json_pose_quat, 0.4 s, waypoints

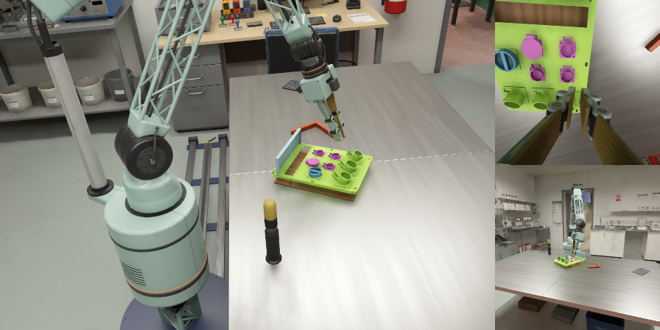R 582 -388 886, 5 -35 -94, 100 3 5, 11. Base. Camera -683 -901 1708, 66 49 -57, 54 -84 -9
{"arm": {"position": [0.582, -0.388, 0.886], "rotation": [0.143, 0.688, 0.704, -0.107], "gripper": 0.011}, "base": [0.000, 0.000, 0.000]}

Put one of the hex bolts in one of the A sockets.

{"arm": {"position": [0.702, -0.279, 0.885], "rotation": [0.040, 0.748, 0.661, 0.038]}}
